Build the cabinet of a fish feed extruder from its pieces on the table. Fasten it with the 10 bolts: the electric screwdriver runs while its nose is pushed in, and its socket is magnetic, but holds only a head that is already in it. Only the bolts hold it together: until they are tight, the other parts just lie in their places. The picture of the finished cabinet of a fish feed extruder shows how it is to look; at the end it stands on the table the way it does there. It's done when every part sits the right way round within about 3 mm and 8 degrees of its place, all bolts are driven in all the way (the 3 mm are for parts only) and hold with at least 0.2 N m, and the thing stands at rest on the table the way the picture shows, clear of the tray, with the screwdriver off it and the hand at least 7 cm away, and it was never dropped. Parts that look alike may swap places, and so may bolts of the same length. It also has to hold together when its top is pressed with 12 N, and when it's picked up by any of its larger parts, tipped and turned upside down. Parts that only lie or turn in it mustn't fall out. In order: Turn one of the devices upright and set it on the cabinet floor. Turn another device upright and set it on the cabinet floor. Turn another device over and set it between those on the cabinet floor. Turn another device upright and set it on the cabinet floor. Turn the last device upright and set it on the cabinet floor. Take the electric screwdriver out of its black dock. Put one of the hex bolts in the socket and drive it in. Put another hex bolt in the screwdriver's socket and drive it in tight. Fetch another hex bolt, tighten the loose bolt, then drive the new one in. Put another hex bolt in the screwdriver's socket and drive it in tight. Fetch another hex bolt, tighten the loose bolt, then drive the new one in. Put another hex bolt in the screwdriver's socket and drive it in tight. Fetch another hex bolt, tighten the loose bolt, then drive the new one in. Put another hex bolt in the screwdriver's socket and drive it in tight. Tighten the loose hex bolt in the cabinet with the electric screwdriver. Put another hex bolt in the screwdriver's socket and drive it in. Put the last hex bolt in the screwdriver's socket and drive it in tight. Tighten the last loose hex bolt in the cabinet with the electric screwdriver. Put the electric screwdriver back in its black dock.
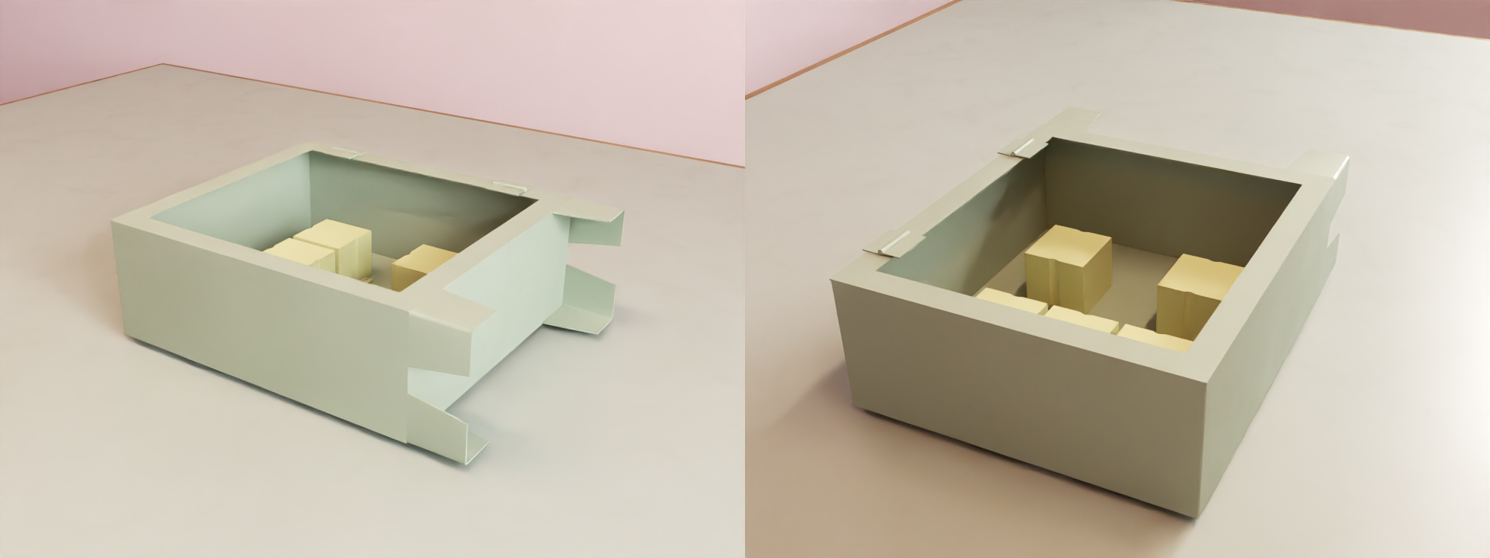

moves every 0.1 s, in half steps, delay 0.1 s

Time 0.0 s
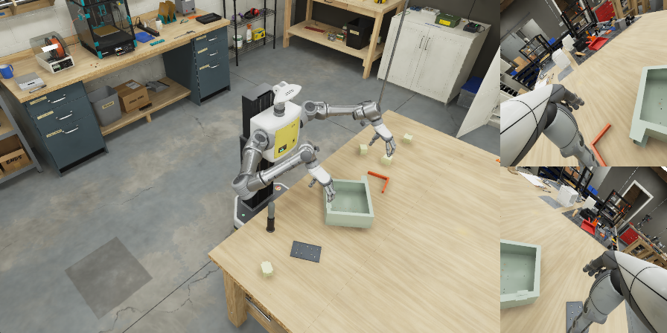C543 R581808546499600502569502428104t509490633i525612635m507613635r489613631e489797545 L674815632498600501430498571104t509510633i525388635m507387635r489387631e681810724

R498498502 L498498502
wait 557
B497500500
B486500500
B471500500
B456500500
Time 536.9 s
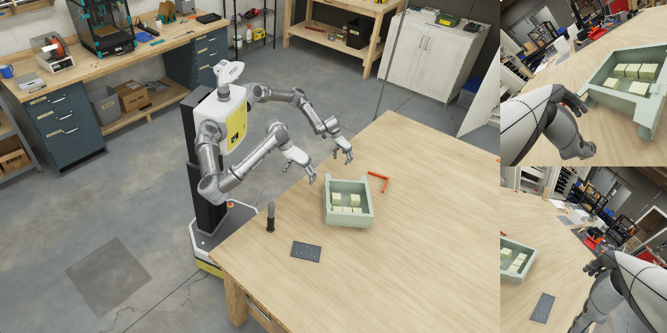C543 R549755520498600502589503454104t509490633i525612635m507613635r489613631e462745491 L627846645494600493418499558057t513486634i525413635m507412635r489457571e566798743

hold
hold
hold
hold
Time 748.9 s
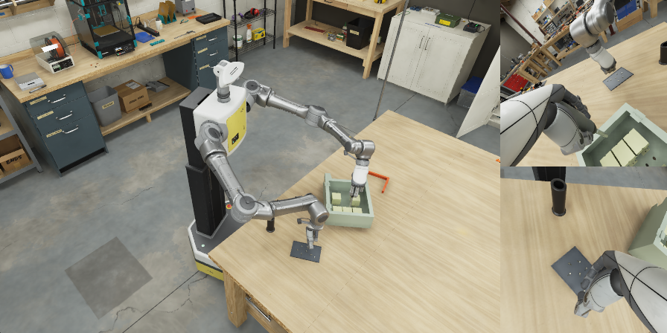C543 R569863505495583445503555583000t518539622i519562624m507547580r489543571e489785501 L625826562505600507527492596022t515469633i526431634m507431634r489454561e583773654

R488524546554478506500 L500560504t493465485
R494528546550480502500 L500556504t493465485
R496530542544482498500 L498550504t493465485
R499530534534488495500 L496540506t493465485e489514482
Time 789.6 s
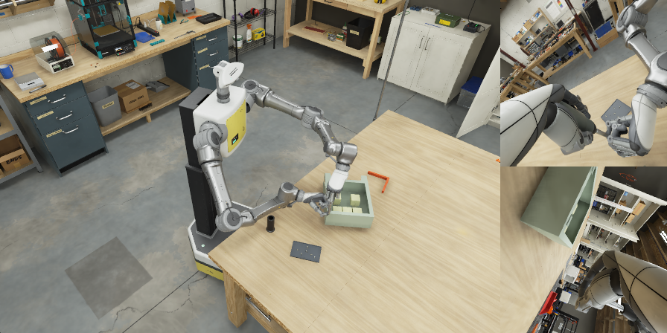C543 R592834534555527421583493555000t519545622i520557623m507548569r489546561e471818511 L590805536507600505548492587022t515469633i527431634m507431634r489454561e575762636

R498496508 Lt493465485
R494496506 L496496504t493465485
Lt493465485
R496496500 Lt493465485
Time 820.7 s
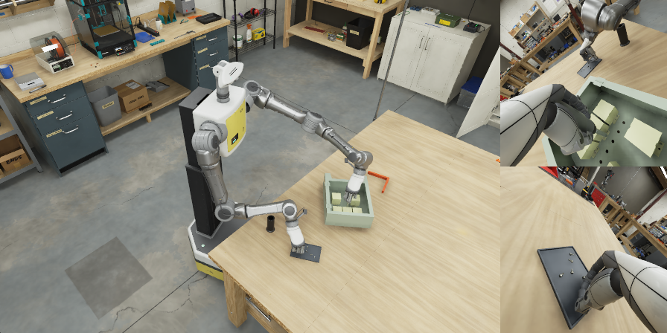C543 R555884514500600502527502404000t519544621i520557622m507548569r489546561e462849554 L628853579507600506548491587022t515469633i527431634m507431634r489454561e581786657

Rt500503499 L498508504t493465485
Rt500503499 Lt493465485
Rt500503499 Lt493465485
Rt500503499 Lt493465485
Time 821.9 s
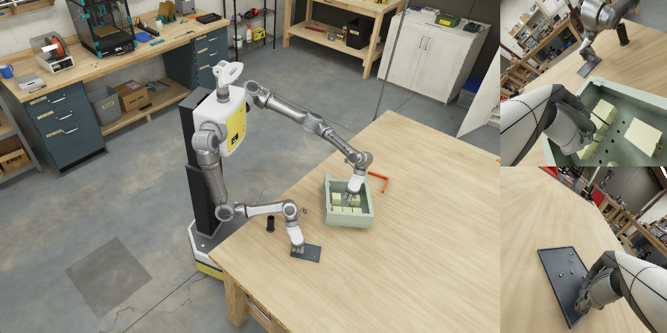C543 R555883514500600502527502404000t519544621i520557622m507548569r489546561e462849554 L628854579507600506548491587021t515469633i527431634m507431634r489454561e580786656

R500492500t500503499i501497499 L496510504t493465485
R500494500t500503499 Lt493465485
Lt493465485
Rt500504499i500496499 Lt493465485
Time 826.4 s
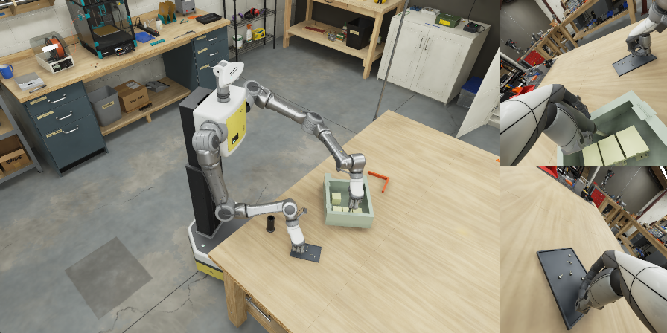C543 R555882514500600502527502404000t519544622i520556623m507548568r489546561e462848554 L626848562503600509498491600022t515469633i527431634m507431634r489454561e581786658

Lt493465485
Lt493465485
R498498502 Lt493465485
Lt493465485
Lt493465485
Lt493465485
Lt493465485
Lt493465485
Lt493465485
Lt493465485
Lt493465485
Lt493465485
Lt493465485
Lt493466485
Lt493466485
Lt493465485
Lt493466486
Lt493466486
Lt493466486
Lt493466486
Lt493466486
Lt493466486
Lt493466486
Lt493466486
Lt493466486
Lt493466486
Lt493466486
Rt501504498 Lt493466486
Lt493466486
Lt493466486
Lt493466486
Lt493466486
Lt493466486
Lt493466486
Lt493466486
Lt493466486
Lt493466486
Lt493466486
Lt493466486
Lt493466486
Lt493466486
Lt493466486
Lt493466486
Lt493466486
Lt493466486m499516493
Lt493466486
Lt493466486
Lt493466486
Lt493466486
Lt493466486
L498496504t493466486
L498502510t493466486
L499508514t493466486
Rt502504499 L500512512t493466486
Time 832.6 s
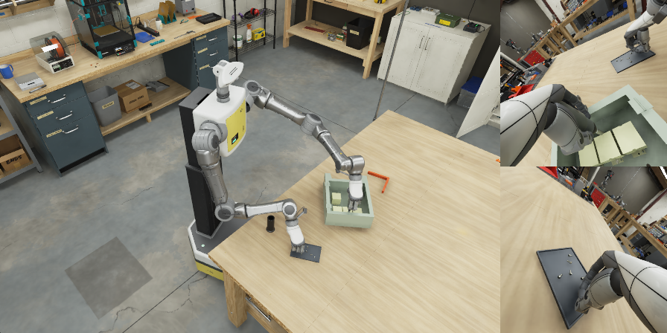C543 R555882514500600502527502404000t519544622i520556623m507548568r489546561e462848554 L626852564503600508498492600022t515469633i527431634m507431634r489454561e580789658

Rt502504499 Lt493466486
Rt502504498 L498508506t493466486
Rt502504498 Lt493466486
Rt502504498 L500508502t493466486
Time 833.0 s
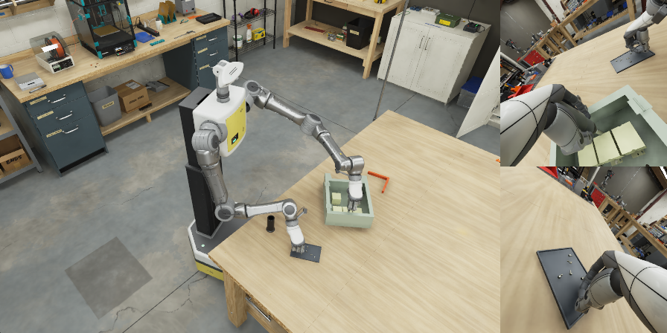C543 R555882514500600502527502404000t519544622i520556623m507548568r489546561e463848554 L626853564503600508498492600022t515469633i527431634m508431634r489454561e580789658

Rt502504498 Lt494466486
Rt502504498 L498506504t494466486i497514495
Rt502504498 L498506504t494466486
Rt502504499 Lt494466486
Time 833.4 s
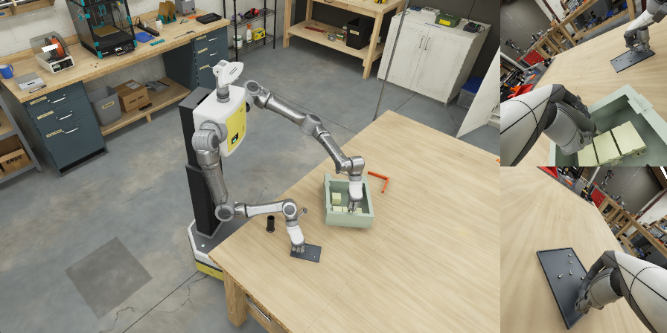C543 R555882514500600502527502404000t519544622i520556623m507548568r489546561e463848554 L626853564503600508498492600022t515469633i527431634m508431634r489454561e579789657

Rt502504499 L498508504t494466486
Rt502504498 Lt494466486
Rt502504498 L498508504t494466486
Rt502504498 L498508504t494466486
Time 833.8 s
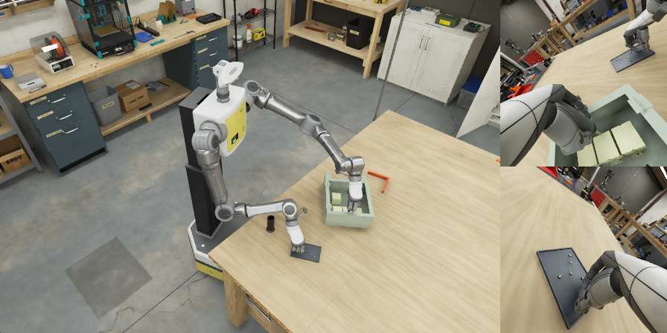C543 R555882514500600502527502404000t519544622i520556623m507548568r489546561e463848554 L626854564503600508498492600022t515469633i527431634m508431634r489454561e579789657

Rt502504498 Lt494466486
Rt502504498 L498508504t494466486
Rt502504498 Lt494466486
Rt502504499 L498508504t494466486
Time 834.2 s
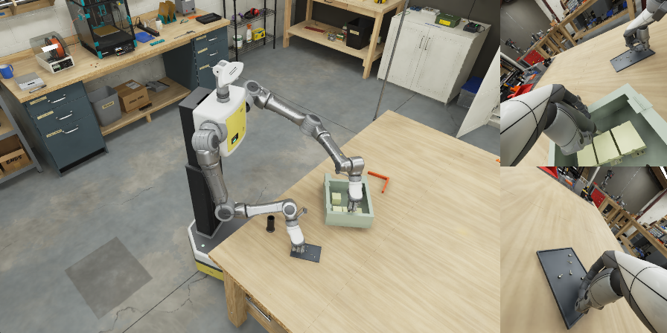C543 R555882514500600502527502404000t519544622i520556623m507548568r489546561e463848554 L626854564503600508498492600022t515469633i527431634m508431634r489454561e579790657

Rt502504499 Lt494466486
Rt502504499 Lt494466486
Rt502504498 Lt494466486
Rt502504498 Lt494466486
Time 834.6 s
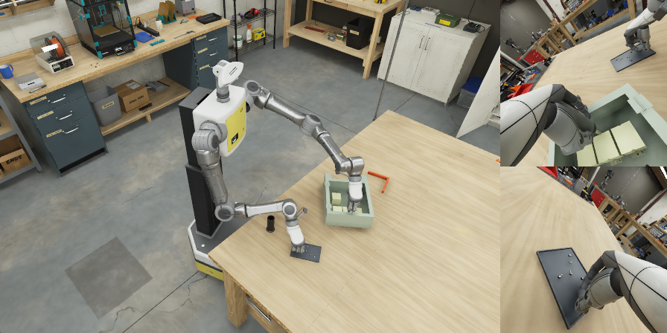C543 R555882514500600502527502404000t519544622i520556623m507548568r489546561e463848554 L626854564503600509498491600022t515469633i527431634m507431634r489454560e579790657

Rt502504498 Lt494466486
Rt502504498 Lt494466486
Rt502504498 Lt494466486
Rt502504498 Lt494466486
Rt502504498 Lt494466486
Rt502504499 Lt494466486
Rt502504499 Lt494466486
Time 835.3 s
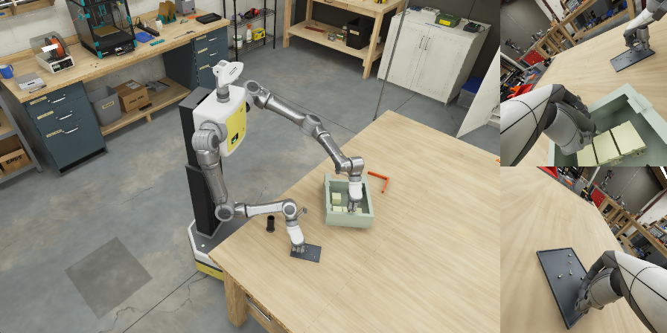C543 R555882514500600502527502404000t519544622i520556623m507548568r489546561e463848554 L626854564503600508498492600022t515469633i527431634m508431634r489454560e579790657

Rt502504498 Lt494466486
Rt502504498 Lt494466486
Rt502504498 Lt494466486
Rt502504498 Lt494466486
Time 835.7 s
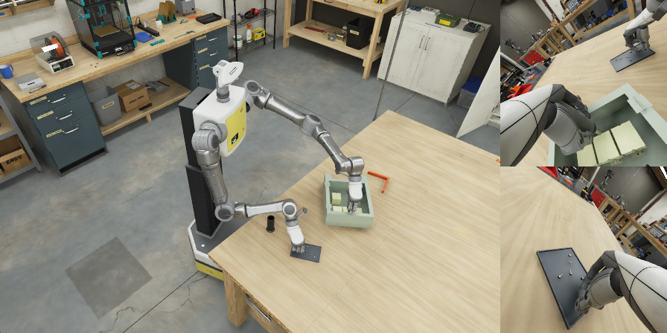C543 R555882514500600502527502404000t519544622i520556623m507548568r489546561e463848554 L626854564503600508498492600022t515469633i527431634m508431634r489454560e579790657

Rt502504498 Lt494466486
Rt502504498 Lt494466486
Rt502504499 Lt495466486
Rt502504499 Lt495466486
Rt502504499 Lt495466486
Rt502504498 Lt495466486m498516492
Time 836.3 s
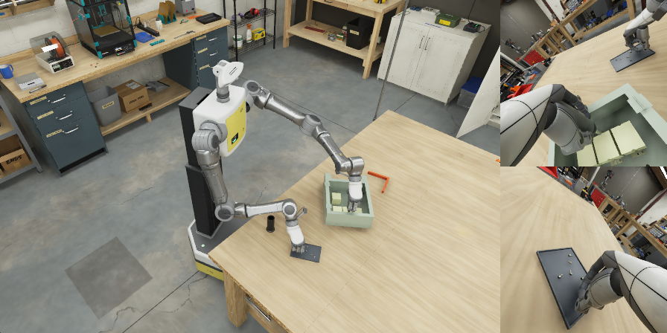C543 R555882514500600502527502404000t519544622i520556623m507548568r489546561e463848554 L626854564503600508498492600022t515469633i527431634m508431634r489454560e579790657

Rt502504498 Lt495466486
Rt502504498 Lt495466486
Rt502504498 Lt494466486
Rt502504498 Lt494466486
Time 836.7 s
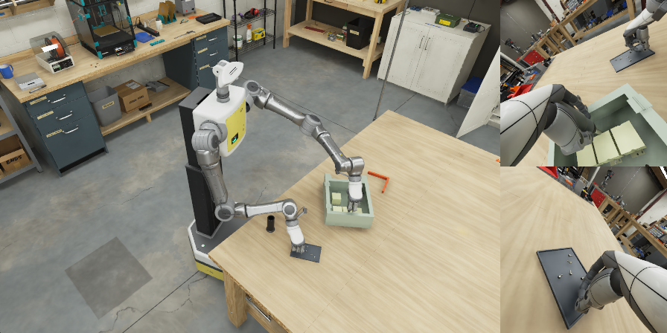C543 R555882514500600502527502404000t519544622i520556623m507548568r489546561e463848554 L626854564503600509498491600021t515469633i527432634m506431633r489454560e579790657

Rt502504498 Lt494466486
Rt502504498 Lt494466486
Rt502504499 Lt494466486
Rt502504499 Lt494466486
Rt502504499 Lt494466486i497514495
Rt502504498 Lt494466486
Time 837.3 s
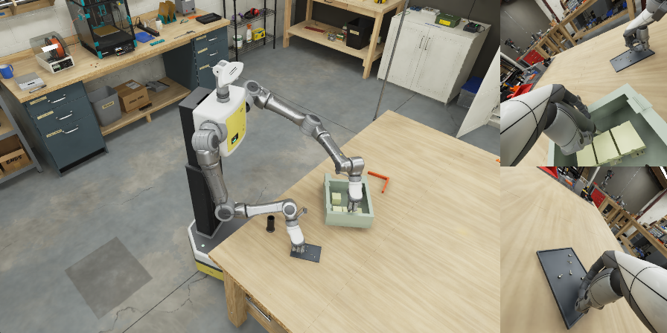C543 R555882514500600502527502404000t519544622i520556623m507548568r489546561e463848554 L626854564503600509498491600021t515469633i527432634m506431633r489454560e579790657

Rt502504498 Lt494466486
Rt502504498 Lt494466486
Rt502504498 Lt494466486
Rt502504498 Lt494466486
Rt502504498 Lt494466486
Rt502504498 Lt494466486
Rt502504499 Lt494466486
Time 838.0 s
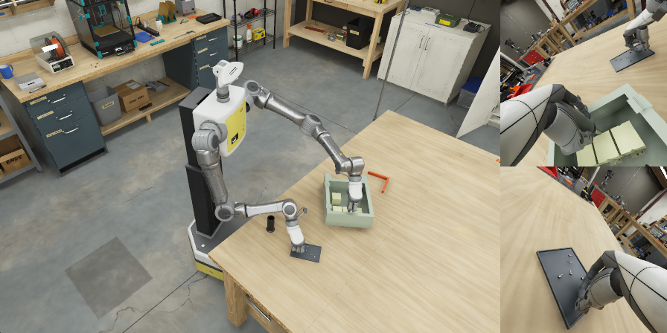C543 R555882514500600502527502404000t519544622i520556623m507548568r489546561e463848554 L626854564503600509498491600021t515469633i527432634m506431633r489454560e579790657

Rt502504499 Lt494466486
Rt502504498 Lt494466486
Rt502504498 Lt493466486
Rt502504498 Lt493466486
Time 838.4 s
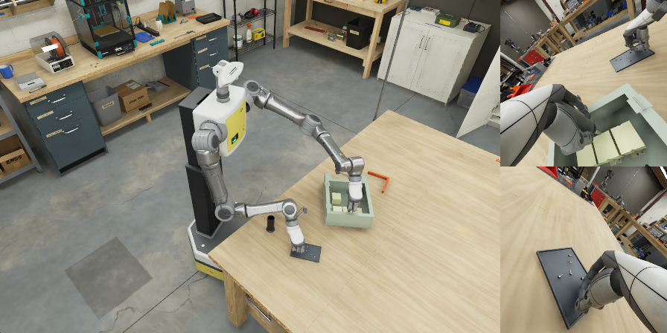C543 R555882514500600502527502404000t519544622i520556623m507548568r489546561e463848554 L626854564503600509498491600021t515469633i527432634m506431633r489454560e579790657

Rt502504498 Lt493466486
Rt502504498 Lt493466486
Rt502504498 Lt493466486
Rt502504499 Lt493466486
Rt502504499 Lt493466486
R500492502t502504499 L500504504t493466486i497515495
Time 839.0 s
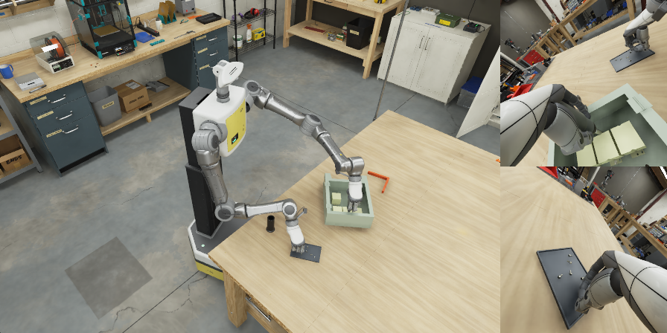C543 R555882514500600502527502404000t519544622i520556623m507548568r489546561e463848554 L626854564503600509498491600021t515469633i527432634m506431633r489454560e579790657

R500484502t502504498 L500498504t493466486
R500472502498498500500t502504498 L500490504t493466486
R504460502496494500500t502504498 L500484504t493466486
R514452505492486502500t502504498 L500472504t493466486
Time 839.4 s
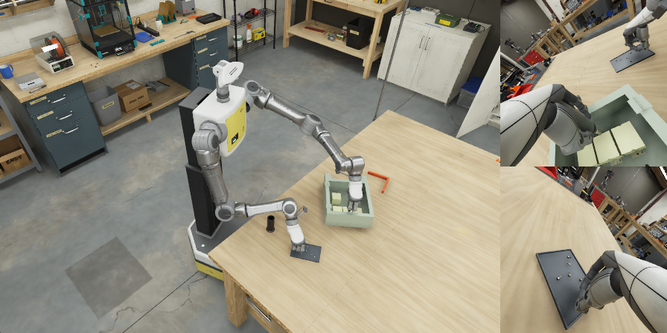C543 R555879514500600502527502404000t519544622i520556623m507548568r489546561e463848553 L626853564503600509498491600021t515469633i527432634m506431633r489454560e579789657

R522446509486478503500t502504498 L498456502t493466486
R531448515478468503500t502504498 L496444500t493466486m501516493
R539454520472460505500t502504498e512484460 L496440498t493466486
R543462522468454507500t502504499 L498432498t493466486e512464496
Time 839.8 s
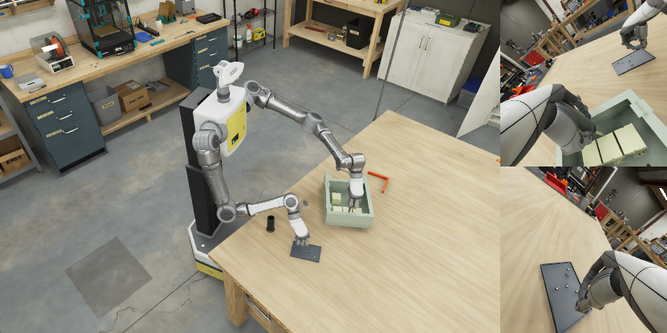C543 R560869515499600492541493409000t519544622i520556623m507548568r489546561e465846550 L626847564503600508498492600021t515469633i527432634m506431634r489454561e581787659

R545466526466450507500t502504499 L498428498t493466486i496514495m499515493
R543468532466450509500t502504498 L496418500t493466486
R539466534464452509500t502504498 L492416500t493466486
R536466538462452508500t502504498 L484418491t493466485i497515494
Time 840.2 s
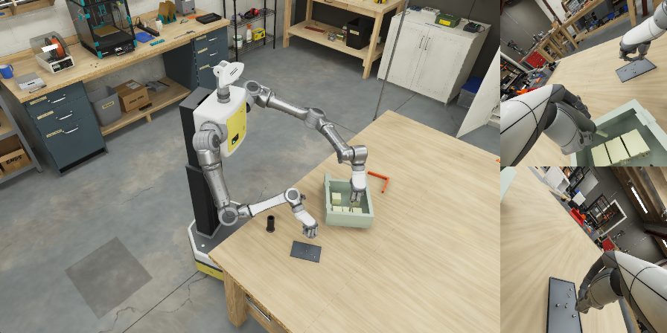C543 R570862519500595467570477432000t519544622i520556623m507548568r489546561e467843541 L626833563503600509498492600022t515469633i527431634m507431634r489454561e584780661

R536468540462452508500t502504498 L475428483t493466485
R534470539462452508500t502504498 L459440468t493466486
R532472543460454508500t502504499e516472463 L450450460t493466486i497515495e495472470
R528472545458456508500t502504499 L442454454t493466486
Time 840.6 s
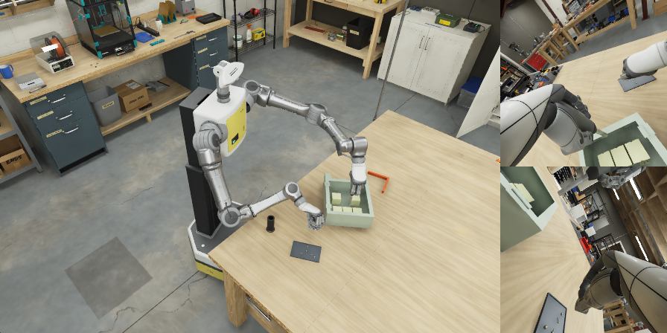C543 R578854526509582444589468467000t519544622i520556623m507548568r489546561e469838535 L621818559503600508498492600022t515469633i527432634m507431634r489454561e585773660

R526472547458456508500t502504499 L438458455t493466486
R524472553458456508500t502504498 L432460453500502502500t493466486i496514495
R520472555458456508500t502504498 L432462453t493466486
R516478559456458508500t502504498 L434460451500502500500t493466486
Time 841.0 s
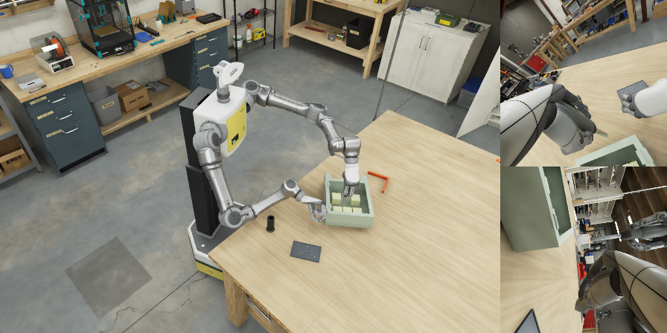C543 R585848535524562426595470506000t519544622i520556623m507548568r489546561e472833528 L609810549503600509499491600022t515469633i527432634m507431634r489454561e584769654

R512480557456460508500t502504498e519468471 L436462451t493466486
R512482553458462506500t502504498 L440468455t493466486
R512482541462466506500t502504498 L447478464t493466486
R517484523470474505500t502504499 L459490474t493466486
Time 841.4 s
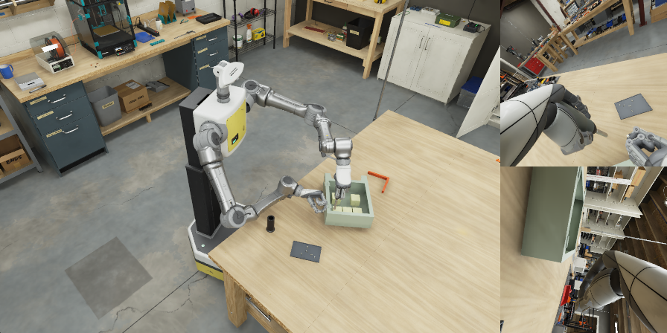C543 R589842546544539419590483540000t519544622i520556623m507548568r489546561e475827523 L596803539503600509499491600022t515469633i527431634m507431634r489454561e580765645

R522484503478482503500t502504499 L473500483498502500500t493466486
R525488485488488502500t502504498 L484508493t493466486
R525490475t502504498 L492508500t493466486
R517492475t502504498 L496504504t493466486
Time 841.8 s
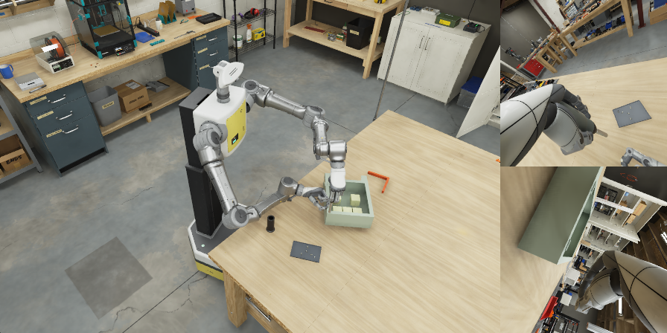C543 R594839548554527420583494555000t519544622i520556623m507548568r489546561e478822519 L590803534503600509500491600022t515469633i527431634m507431634r489454561e578765642

R511494484t502504498 Lt494466486
R504494494t502504498 Lt494466486
Rt502504498 Lt494466486
Rt502504499 Lt494466486
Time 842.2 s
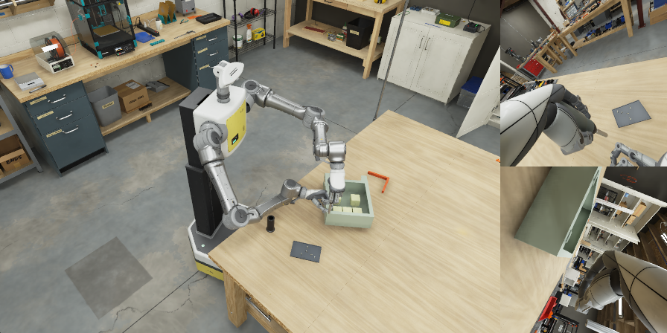C543 R597839543555527421583494555000t519544622i520556623m507548568r489546561e478820517 L590804534503600509500491600022t515469633i527431634m507431634r489454561e578766642

Rt502504499 Lt494466486
Rt502504499 Lt494466486
Rt502504498 Lt494466486
Rt502504498 Lt494466486
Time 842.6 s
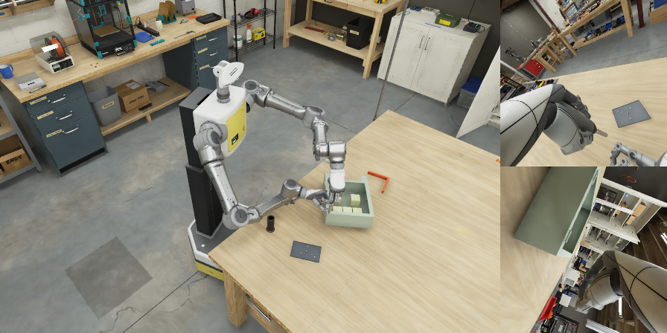C543 R597838543555527421583494555000t519544622i520556623m507548568r489546561e478820517 L590804534503600509500491600022t515469633i527431634m507431634r489454561e578766642

Rt502504498 Lt494466486
Rt502504498 Lt494466486
Rt502504498 Lt494466486
Rt502504498 Lt494466486
Rt502504498 Lt494466486
Rt502504499 Lt494466486
Rt502504499 Lt494466486
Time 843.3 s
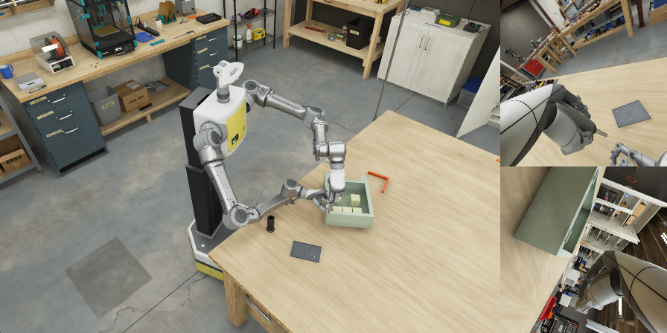C543 R597839543555527421583494555000t519544622i520556623m507548568r489546561e478820517 L590804534503600509500491600022t515469633i527431634m507431634r489454561e578766642

Rt502504498 Lt494466486
Rt502504498 Lt494466486
Rt502504498 Lt494466486m499516493
Rt502504498 Lt494466486
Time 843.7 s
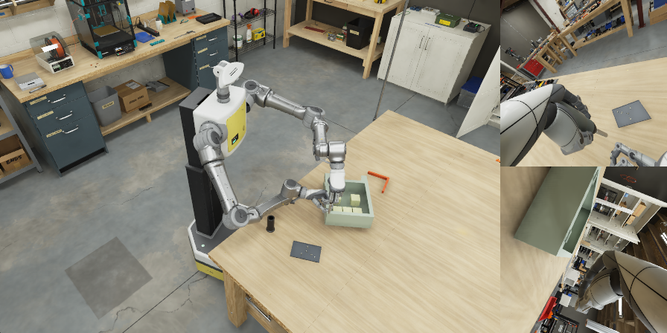C543 R597839543555527421583494555000t519544622i520556623m507548568r489546561e478820517 L590804534503600509500491600022t515469633i527431634m507431634r489454561e578766642

Rt502504498 Lt494466486
Rt502504498 Lt494466486
Rt502504499 Lt494466486
Rt502504499 Lt494466486
Rt502504498 Lt494466486
Rt502504498 Lt494466486
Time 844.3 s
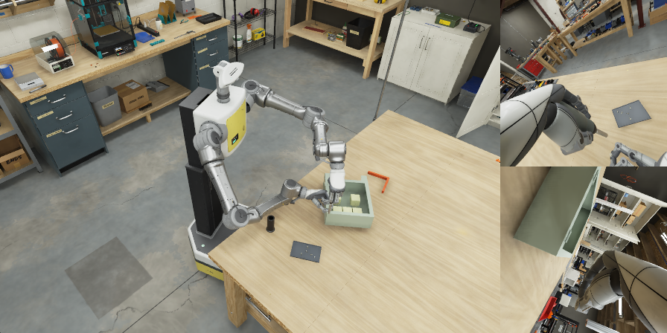C543 R597839543555527421583494555000t519544622i520556623m507548568r489546561e478820517 L590804534503600509500491600022t515469633i527431634m507431634r489454561e578766642

Rt502504498 Lt494466486
Rt502504498 Lt494466486
Rt502504498 Lt494466486
Rt502504498 Lt494466486
Rt502504499 Lt494466486
Rt502504499 Lt494466486
Rt502504498 Lt494466486
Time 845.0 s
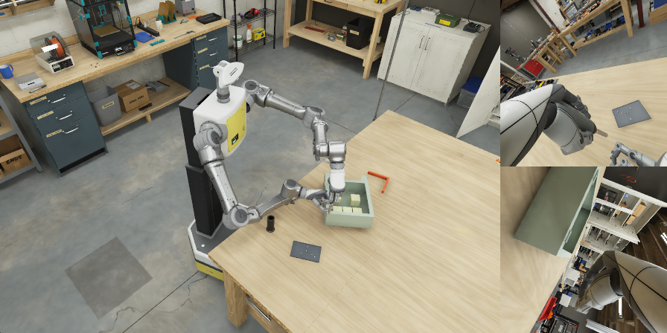C543 R597839543555527421583494555000t519544622i520556623m507548568r489546561e478820517 L590804534503600509500491600022t515469633i527431634m507431634r489454561e578766642

Rt502504498 Lt494466486
Rt502504498 Lt494466486
Rt502504498 Lt494466486
Rt502504498 Lt494466486
Rt502504498 Lt494466486
Rt502504499 Lt494466486
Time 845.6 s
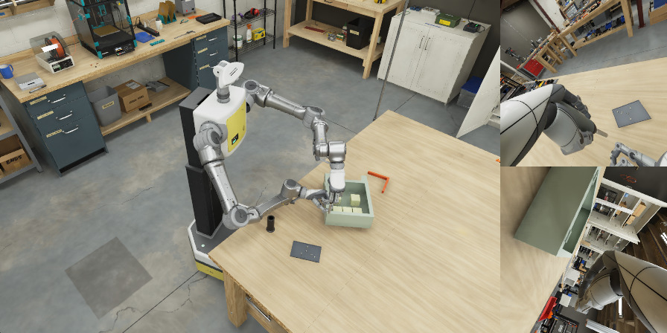C543 R597839543555527421583494555000t519544622i520556623m507548568r489546561e478820517 L590804534503600509500491600022t515469633i527431634m507431634r489454561e578766642

Rt502504499 Lt494466486
Rt502504499 Lt494466486
Rt502504498 Lt494466486
Rt502504498 Lt494466486
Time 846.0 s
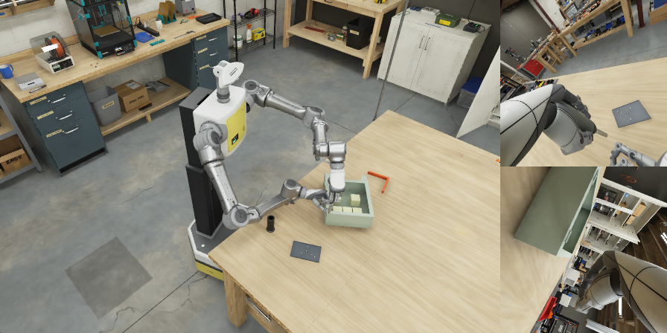C543 R597839543555527421583494555000t519544622i520556623m507548568r489546561e478820517 L590804534503600509500491600022t515469633i527431634m507431634r489454561e578766642

Rt502504498 Lt494466486
Rt502504498 Lt494466486
Rt502504498 Lt494466486
Rt502504498 Lt494466486
Rt502504498 Lt494466486
Rt502504498 Lt494466486
Rt502504499 Lt494466486
Rt502504499 Lt494466486
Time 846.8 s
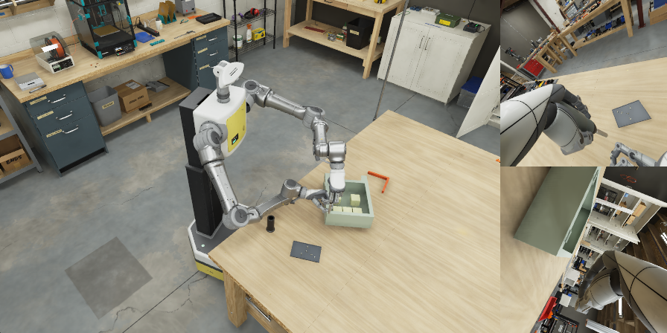C543 R597839543555527421583494555000t519544622i520556623m507548568r489546561e478820517 L590804534503600509500491600022t515469633i527431634m507431634r489454561e578766642

Rt502504499 Lt494466486
Rt502504498 Lt494466486
Rt502504498 Lt494466486
Rt502504498 Lt495466486
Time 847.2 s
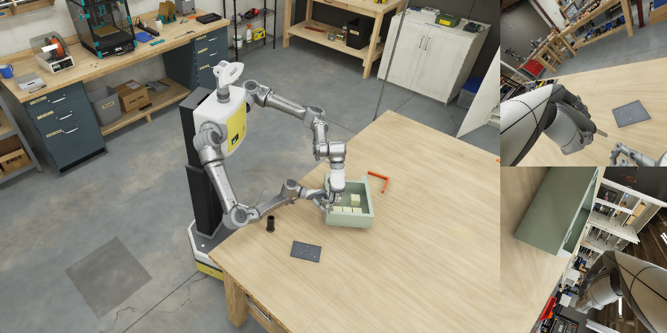C543 R597839543555527421583494555000t519544622i520556623m507548568r489546561e478820517 L590804534503600509500491600022t515469633i527431634m507431634r489454561e578766642

Rt502504498 Lt495466486
Rt502504498 Lt495466486
Rt502504498 Lt495466486
Rt502504498 Lt495466486
Rt502504498 Lt495466486m499516492
Rt502504499 Lt495466486
Rt502504499 Lt495466486
Rt502504499 Lt495466486
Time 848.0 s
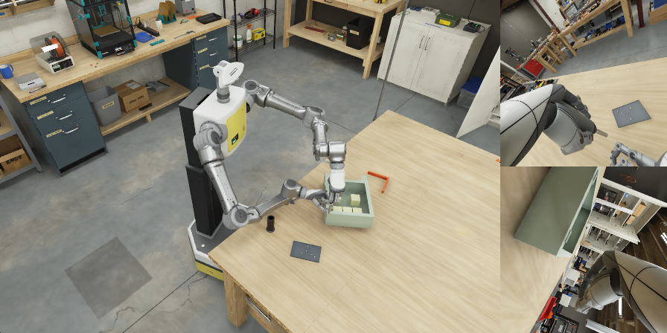C543 R597839543555527421583494555000t519544622i520556623m507548568r489546561e478820517 L590804534503600509500491600022t515469633i527431634m507431634r489454561e578766642

Rt502504498 Lt495466486
Rt502504498 Lt495466486
Rt502504498 Lt495466486
Rt502504498 Lt495466486
